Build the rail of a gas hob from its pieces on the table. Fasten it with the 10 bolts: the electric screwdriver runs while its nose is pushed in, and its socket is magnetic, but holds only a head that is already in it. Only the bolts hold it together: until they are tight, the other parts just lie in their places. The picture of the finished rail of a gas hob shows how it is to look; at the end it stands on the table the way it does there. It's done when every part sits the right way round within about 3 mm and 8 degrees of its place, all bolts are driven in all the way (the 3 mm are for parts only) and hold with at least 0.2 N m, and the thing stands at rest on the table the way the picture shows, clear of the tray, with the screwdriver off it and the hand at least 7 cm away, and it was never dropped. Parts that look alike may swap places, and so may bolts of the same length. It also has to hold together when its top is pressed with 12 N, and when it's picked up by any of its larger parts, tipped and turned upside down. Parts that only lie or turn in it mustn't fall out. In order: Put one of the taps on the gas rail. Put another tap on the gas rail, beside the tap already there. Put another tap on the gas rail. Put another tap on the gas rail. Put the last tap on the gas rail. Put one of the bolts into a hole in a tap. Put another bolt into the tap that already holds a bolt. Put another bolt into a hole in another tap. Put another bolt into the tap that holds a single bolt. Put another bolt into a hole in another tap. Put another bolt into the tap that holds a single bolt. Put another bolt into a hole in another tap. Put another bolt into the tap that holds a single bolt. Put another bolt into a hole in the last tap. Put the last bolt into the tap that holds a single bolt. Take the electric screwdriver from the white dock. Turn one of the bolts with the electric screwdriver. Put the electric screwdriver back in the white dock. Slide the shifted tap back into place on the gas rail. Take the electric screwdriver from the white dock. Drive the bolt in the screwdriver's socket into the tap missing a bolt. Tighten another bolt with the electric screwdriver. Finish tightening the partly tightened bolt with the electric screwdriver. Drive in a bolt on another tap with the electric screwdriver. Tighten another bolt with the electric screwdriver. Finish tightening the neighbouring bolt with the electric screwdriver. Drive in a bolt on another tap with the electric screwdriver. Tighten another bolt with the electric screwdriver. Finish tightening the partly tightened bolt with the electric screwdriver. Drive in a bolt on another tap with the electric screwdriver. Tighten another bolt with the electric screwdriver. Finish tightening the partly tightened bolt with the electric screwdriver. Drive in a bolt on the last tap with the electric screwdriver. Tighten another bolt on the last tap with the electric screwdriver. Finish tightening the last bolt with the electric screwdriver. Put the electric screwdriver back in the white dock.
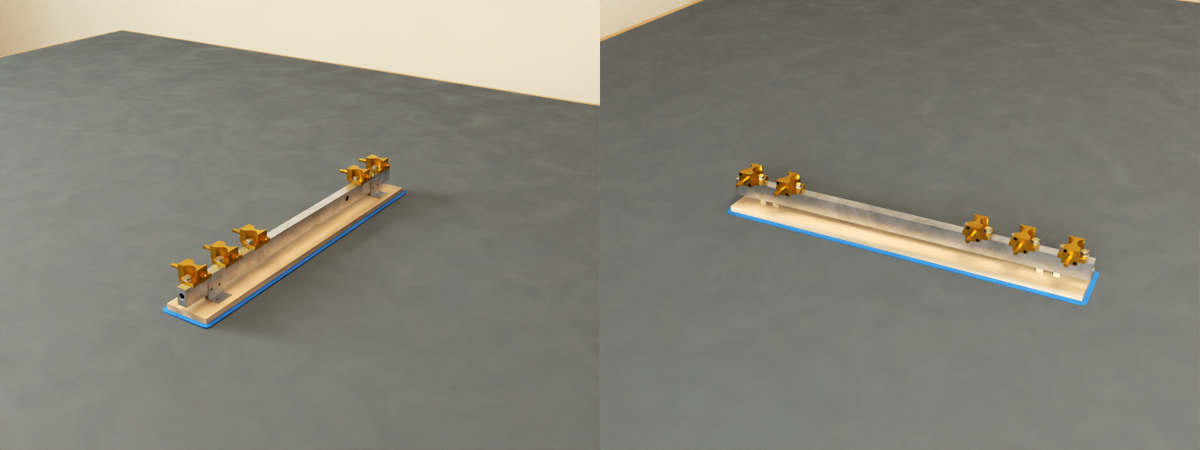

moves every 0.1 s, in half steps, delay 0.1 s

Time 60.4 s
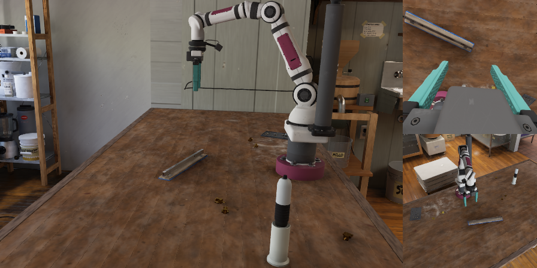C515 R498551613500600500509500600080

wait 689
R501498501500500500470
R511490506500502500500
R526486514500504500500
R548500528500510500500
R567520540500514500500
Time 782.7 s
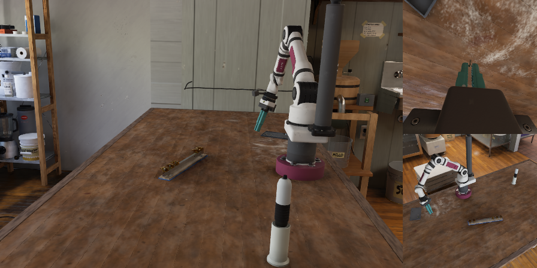C515 R567606669466593489532500405006

R417492405478460537500
R418490403476460536500
R421492403475462534500
R424494403473462530500
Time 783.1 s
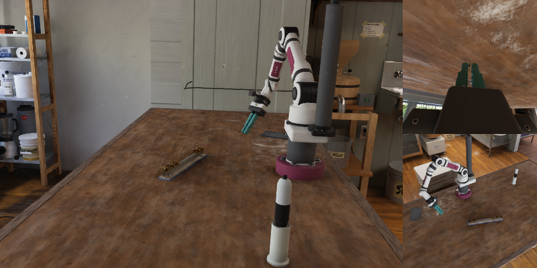C515 R551604650451580465557500418006

R425494402472462529500
R428494402471462527500
R432496403469462526500
R434496405466464523500
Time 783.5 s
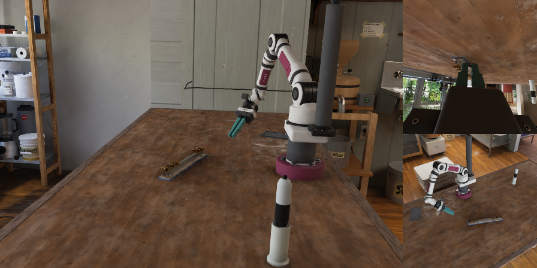C515 R533603628451558435580500439006

R434494407466464520500
R435496414469468517500
R437502422472472514500
R445504430476478510500
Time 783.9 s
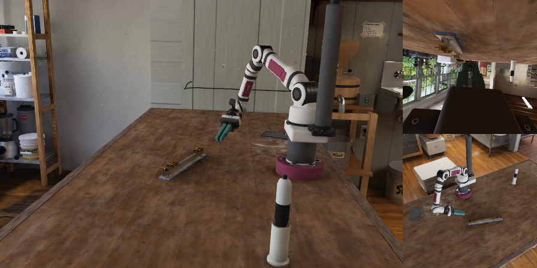C515 R521602612462538416591500459006

R455506440482484507500
R466508455490492504500
R476510468494496503500
R487508482
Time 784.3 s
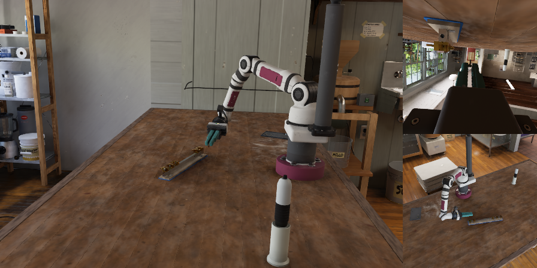C515 R511604600472525407596500471006

hold
hold
hold
hold
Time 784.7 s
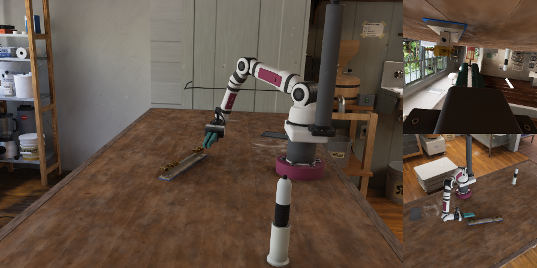C515 R509605597472524407596500471006

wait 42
R497500500
R489498503
R477498509
R473500510
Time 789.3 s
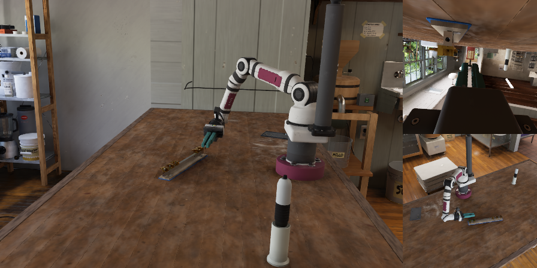C515 R508604598472524407596500472006

R475500509
R476502507
R477502506
R480504506
